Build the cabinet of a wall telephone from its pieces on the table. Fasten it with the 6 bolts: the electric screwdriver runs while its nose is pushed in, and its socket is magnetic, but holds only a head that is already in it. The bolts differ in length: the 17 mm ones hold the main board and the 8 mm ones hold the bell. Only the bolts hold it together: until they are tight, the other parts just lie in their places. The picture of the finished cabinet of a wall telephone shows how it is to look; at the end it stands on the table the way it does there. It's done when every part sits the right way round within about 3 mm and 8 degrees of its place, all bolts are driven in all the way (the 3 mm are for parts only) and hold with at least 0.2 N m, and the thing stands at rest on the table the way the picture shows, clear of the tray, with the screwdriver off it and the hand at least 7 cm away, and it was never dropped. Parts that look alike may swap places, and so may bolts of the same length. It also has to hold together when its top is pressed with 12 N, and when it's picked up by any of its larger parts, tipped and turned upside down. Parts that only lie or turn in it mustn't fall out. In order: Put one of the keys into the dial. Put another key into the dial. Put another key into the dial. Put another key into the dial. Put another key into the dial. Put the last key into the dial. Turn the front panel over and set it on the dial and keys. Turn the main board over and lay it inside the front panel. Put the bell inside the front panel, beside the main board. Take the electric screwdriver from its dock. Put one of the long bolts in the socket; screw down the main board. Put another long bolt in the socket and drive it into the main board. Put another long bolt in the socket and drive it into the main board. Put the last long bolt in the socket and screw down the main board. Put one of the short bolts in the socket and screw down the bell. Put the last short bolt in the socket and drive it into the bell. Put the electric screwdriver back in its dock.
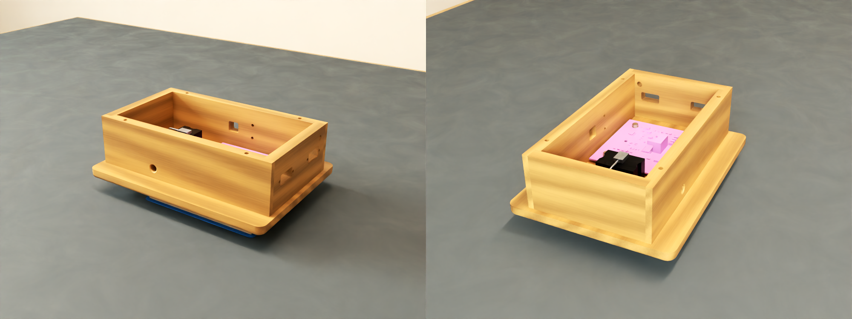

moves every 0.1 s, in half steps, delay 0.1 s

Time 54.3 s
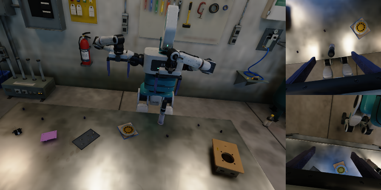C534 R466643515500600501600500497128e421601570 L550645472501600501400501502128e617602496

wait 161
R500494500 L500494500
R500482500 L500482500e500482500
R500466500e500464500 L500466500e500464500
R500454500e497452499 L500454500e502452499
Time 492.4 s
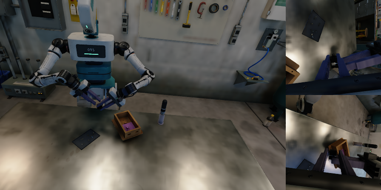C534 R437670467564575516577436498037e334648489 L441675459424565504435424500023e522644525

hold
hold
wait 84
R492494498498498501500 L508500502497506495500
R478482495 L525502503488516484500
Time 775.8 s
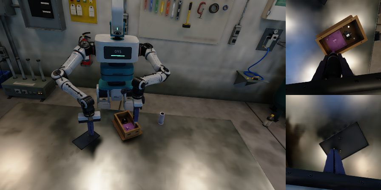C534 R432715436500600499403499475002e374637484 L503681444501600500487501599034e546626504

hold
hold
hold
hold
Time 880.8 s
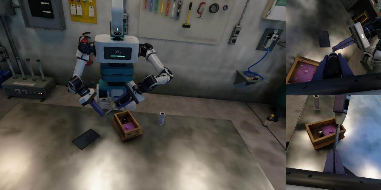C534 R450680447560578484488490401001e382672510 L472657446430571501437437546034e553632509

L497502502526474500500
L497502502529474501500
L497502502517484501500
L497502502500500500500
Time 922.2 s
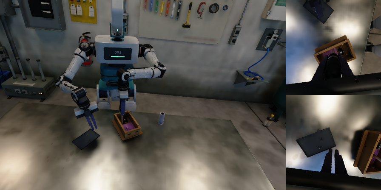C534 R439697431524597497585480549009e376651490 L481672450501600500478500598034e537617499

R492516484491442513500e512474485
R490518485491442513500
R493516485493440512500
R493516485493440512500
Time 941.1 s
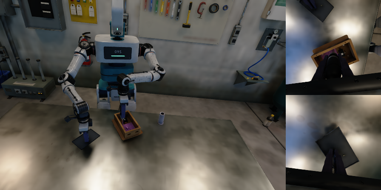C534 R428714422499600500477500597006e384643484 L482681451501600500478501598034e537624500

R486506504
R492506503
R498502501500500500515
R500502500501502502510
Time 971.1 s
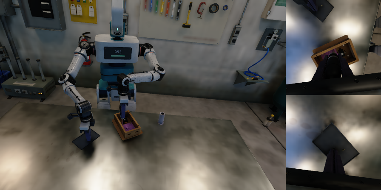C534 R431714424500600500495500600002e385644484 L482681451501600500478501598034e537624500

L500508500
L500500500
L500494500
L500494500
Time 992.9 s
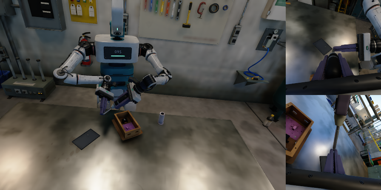C534 R448679447504544410434434464002e377633481 L471657446430572501475474593034e551633508

R503496498 L497498499514484500500
L496498500522478500500
L497498502524474501500
L497500502527472502500
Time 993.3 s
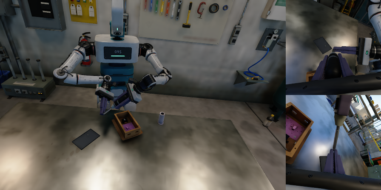C534 R448679447504544410434434464002e377633481 L471657446431572501463463585034e551633508

L496500500527472502500
L496502500527474502500
L496502500527472502500
L496500500529472501500
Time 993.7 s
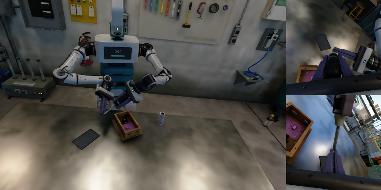C534 R448679447504544410434434464002e377633481 L470657446431572501445446564034e551633508

L496500500529472501500
L496500500527472502500
L496500500527472502500
L496500500527472502500
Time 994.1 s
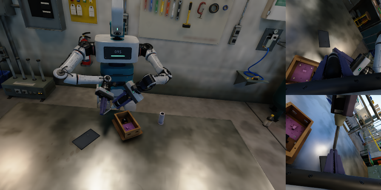C534 R448679447504544410434434464002e377633481 L470657446431572502434436539034e551632508

L496500500527472502500
L498500501527472502500
L498498501527472502500
L497498499527474502500
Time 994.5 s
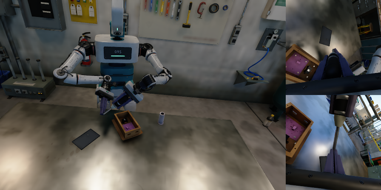C534 R449679447504544410434434464000e377633481 L470657446430572502429431510034e551632508

L496498500527474502500
L496498500517484501500
L497498502499500503500
L498500504494508502500
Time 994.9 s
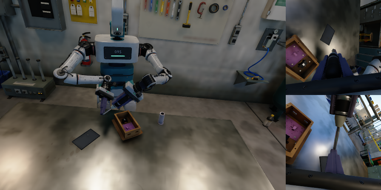C534 R449679447504544410434434464000e377633481 L470657446430572501428430495034e551632508

hold
hold
R500500500500500500500 L500498500500500500500
hold
hold
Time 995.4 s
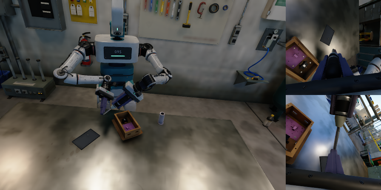C534 R449679447504544410434434464000e377633481 L470657446431572501428431497034e551632508

hold
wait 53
R499500503
R499498506
R497498507
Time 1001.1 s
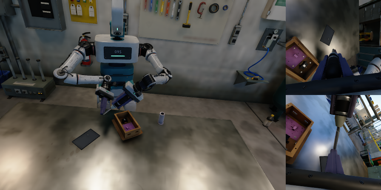C534 R449679448504544410434434464000e377633481 L470657446430572501428431497034e551632508

R494498509500500500514
R491500513500500500510
R493500514
R494498509
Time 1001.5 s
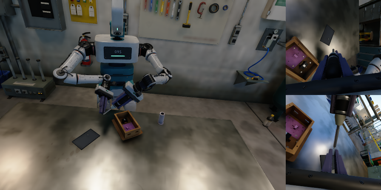C534 R447679450505544410434434464014e377633481 L470657446430572501428431497034e551632508

R498498504
hold
hold
R500500500
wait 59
R496506498506502498500 L502500503500500496500
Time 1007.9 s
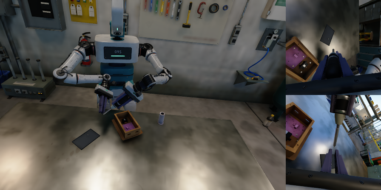C534 R447678450505544410434434464010e376633481 L470657446430572501428431497034e551632508

R485520488518506495500 L508504512501498480500
R475532480533510493500 L513506520501496468500
R469542477544512491500 L514504522502494463500
R469550477550514489500 L515506524501494461500
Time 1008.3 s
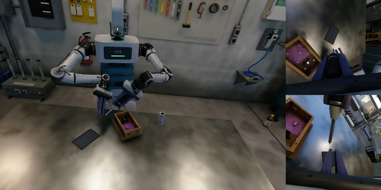C534 R443684447502559420429444457010e369631483 L472658449444583500417444495034e551627506

R464552478550516489500 L515506524503496460500
R462550477551516491500 L515504524503496460500
R463548476551518491500 L516504525503494460500
R466544477551518491500 L517510527502494463500
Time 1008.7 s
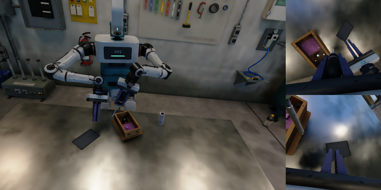C534 R436694443499583444421465450010e363628486 L475660453468595500406468491034e548621503

R465542479552518493500 L519522526502496463500e473474487
R465540479551518494500 L517532523503496467500e478472488
R471540481547518496500 L510538512500496478500e488482493
R479538485540516496500 L506540506501498490500
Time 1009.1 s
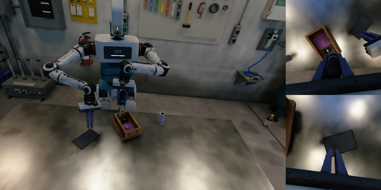C534 R429703438499598479412489453010e363627485 L479665458495600500401495487034e542614500

R486534490522510498500 L501532502
R492530498509504499500 L499526503
R496514500 L500512500
L500504500
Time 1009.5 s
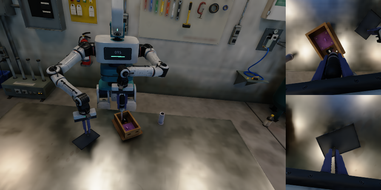C534 R425710436500600500409500459010e369631483 L479672459500600501401500486034e542616500

hold
hold
hold
R500500500 L501498502
hold
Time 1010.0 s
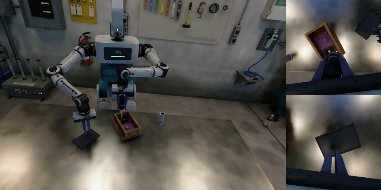C534 R425711436500600499409500459010e368631483 L479673459500600501401500486034e542617500

hold
R500500500
hold
hold
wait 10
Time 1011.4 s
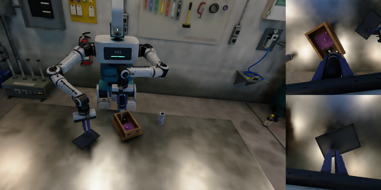C534 R425711436500600499409500459010e368631483 L479673459500600501401500486034e542617501

hold
hold
hold
hold
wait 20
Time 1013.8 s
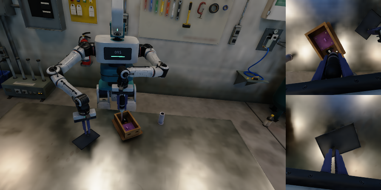C534 R425711436500600499409500459010e368631483 L479673459500600501401500486034e542617501

hold
hold
hold
hold
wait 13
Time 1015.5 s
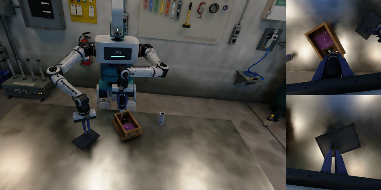C534 R425711436500600499409500459010e368631483 L479673459500600501401500486034e542617501

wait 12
L499498498
L499500498
L497504499
L498508501
